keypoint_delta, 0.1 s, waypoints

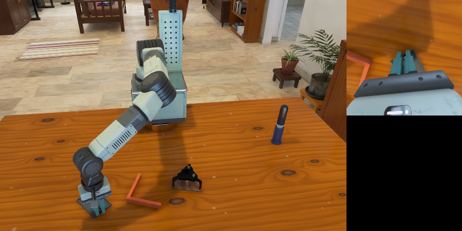R -268 792 620, 0 100 1, -89 0 -45, 11. Camera 817, -1 55 84, 100 1 0

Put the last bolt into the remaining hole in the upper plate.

R502485501490501496509501506
